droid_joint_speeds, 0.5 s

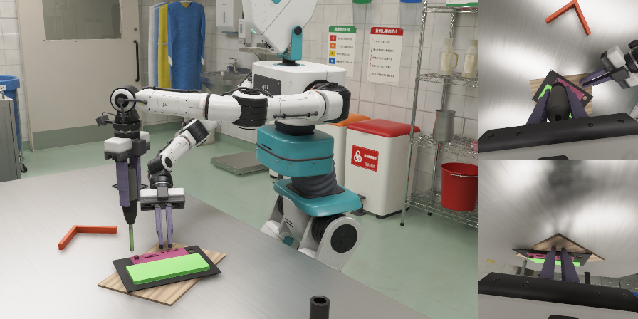R joints 54 8 -74 66 83 -41 141, 522 168 783, 14 76 -64, -98 18 0, 14. L joints 93 21 -87 48 89 -94 -18, 624 220 944, 0 0 -100, -71 -71 0, 38. Torso joints 341. Base. Camera 831 1484 1400, -36 -89 -27, -93 37 1

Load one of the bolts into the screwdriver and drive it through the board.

[0.00, 0.00, 0.00, 0.00, 0.00, 0.00, 0.00, 0.89, -0.03, 0.00, 0.00, -0.01, -0.01, 0.03, 0.00, 0.78, 0.000, 0.000, 0.000, 0.000]
